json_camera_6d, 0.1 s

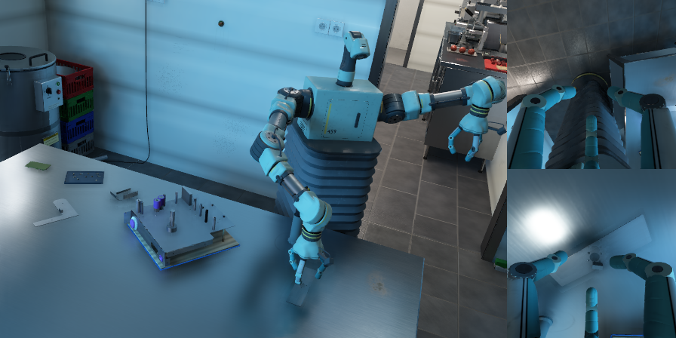R 158 336 1561, -11 88 46, -99 -5 -15, 65, tips 0 -49 147, 33 19 141, -30 18 137. L 756 -57 1759, -12 88 46, -1 46 -89, 55, tips 0 36 146, 31 -18 147, -31 -18 147. Base. Camera 1025, 11 -88 -46
{"right": {"position": [0.158, 0.336, 1.561], "rotation": [0.108, 0.472, -0.875, -0.988, -0.050, -0.149], "gripper": 0.065, "thumb": [0.000, -0.049, 0.147], "index": [0.033, 0.019, 0.141], "middle": [-0.030, 0.018, 0.137]}, "left": {"position": [0.756, -0.057, 1.759], "rotation": [0.993, 0.110, 0.043, -0.012, 0.462, -0.887], "gripper": 0.055, "thumb": [0.000, 0.036, 0.146], "index": [0.031, -0.018, 0.147], "middle": [-0.031, -0.018, 0.147]}, "base": [0.000, 0.000, 0.000]}

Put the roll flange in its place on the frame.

{"right": {"position": [0.155, 0.339, 1.561], "rotation": [0.082, 0.467, -0.880, -0.990, -0.062, -0.125], "gripper": 0.047, "thumb": [0.000, -0.037, 0.139], "index": [0.024, 0.014, 0.133], "middle": [-0.024, 0.014, 0.133]}, "left": {"position": [0.756, -0.057, 1.759], "rotation": [0.993, 0.110, 0.043, -0.012, 0.461, -0.887], "gripper": 0.056, "thumb": [0.000, 0.036, 0.146], "index": [0.031, -0.018, 0.146], "middle": [-0.031, -0.018, 0.147]}, "base": [0.000, 0.000, 0.000]}
